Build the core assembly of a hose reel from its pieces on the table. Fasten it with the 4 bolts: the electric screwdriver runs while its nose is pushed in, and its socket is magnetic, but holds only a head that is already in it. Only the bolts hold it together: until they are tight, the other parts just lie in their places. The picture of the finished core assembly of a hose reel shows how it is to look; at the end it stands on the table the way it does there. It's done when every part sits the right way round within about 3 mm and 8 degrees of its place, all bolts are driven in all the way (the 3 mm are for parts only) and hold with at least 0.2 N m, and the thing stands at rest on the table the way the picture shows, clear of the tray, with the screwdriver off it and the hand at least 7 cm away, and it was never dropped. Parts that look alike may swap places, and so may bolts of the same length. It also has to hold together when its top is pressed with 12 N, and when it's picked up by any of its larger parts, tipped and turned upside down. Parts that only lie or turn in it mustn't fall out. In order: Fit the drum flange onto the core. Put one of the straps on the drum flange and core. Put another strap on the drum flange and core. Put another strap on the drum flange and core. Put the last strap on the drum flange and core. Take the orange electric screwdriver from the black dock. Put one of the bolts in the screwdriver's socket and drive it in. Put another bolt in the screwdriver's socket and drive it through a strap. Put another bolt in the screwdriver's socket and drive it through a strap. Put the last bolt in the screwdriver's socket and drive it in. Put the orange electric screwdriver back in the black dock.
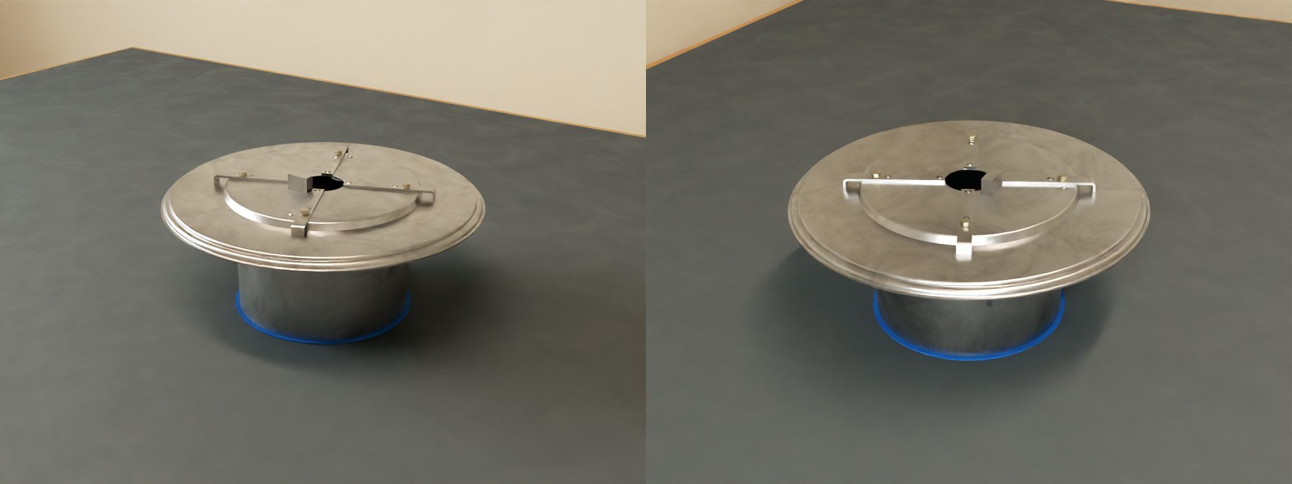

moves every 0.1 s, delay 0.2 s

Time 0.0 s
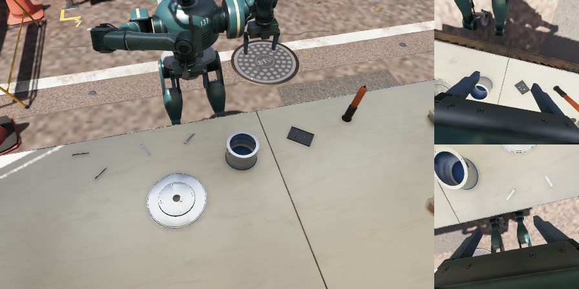C556 R477713464500600500402500478110e403663476 L548695501500600500598500522110e584647566

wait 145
B500500504
B499499514
B498497526
B497496538
B497495549
B496494558
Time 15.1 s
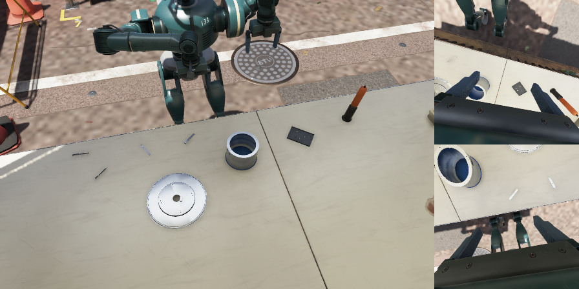C556 R481713465500600500404500473110e406663474 L551695505500600500596500527110e584647571

B496493565
B496493571
B495492577
B495492581
B495492580
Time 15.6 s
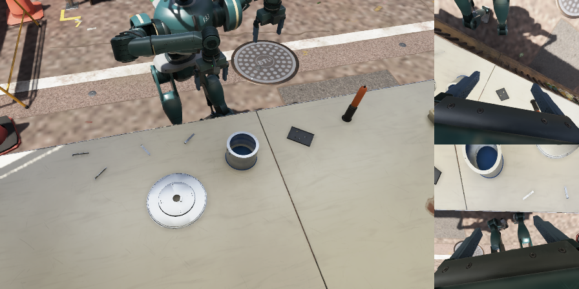C556 R501713472500600500413500452110e424663464 L559695527500600500587500549110e577648597

B495492579
B495492577
B496492572
B496493565
B496494557
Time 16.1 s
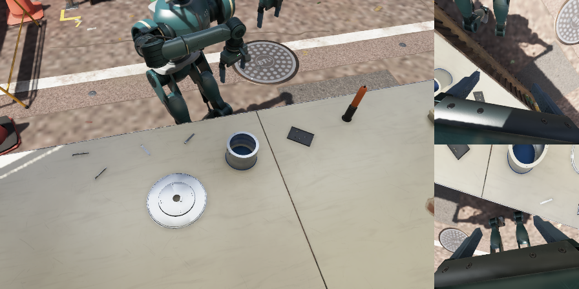C556 R522713486500600500430500428110e451663456 L562695556500600500570500572110e559648628

B497496549
B498497538
B498498526
B499498514
hold
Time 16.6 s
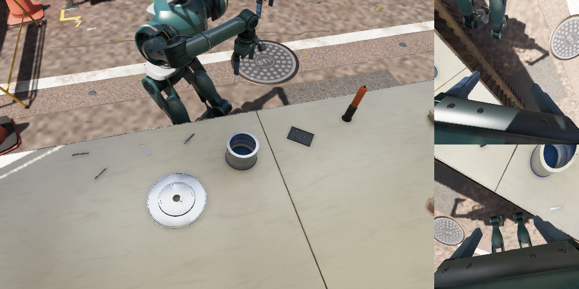C556 R534713499500600500444500417110e470663456 L560695574500600500555500583110e542648646

hold
hold
hold
hold
hold
hold
